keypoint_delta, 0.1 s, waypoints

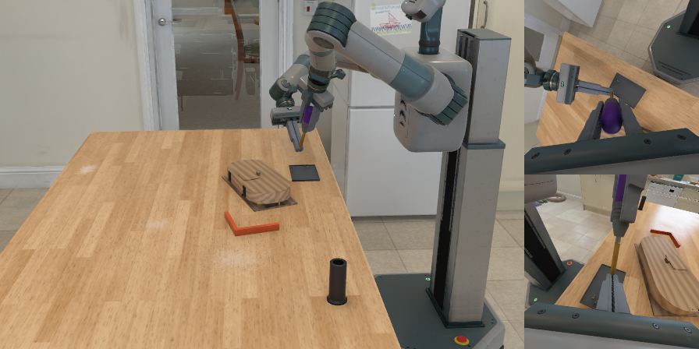R 123 712 2094, 23 62 -75, -96 0 -29, 2. L 145 602 2023, -14 87 48, 59 46 -66, 34. Base. Camera 1562, 0 36 93, 100 1 0

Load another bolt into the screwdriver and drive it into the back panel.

R500497498506500501497500498 L500499499494495506506504493 B500500500
